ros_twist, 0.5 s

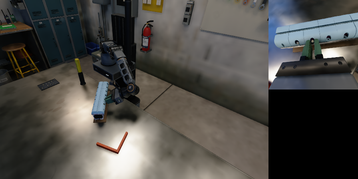R 438 448 851, 60 -63 -49, -71 -70 3, 11. Base. Camera 835 1017 1476, -60 -51 -62, -66 75 2

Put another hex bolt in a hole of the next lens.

twist: {linear: {x: 0.005, y: -0.030, z: 0.077}, angular: {x: 0.05, y: 0.04, z: -0.04}}
gripper: {position: 0.011}
cmd_vel: {linear: {x: 0.000, y: 0.000}, angular: {z: 0.000}}
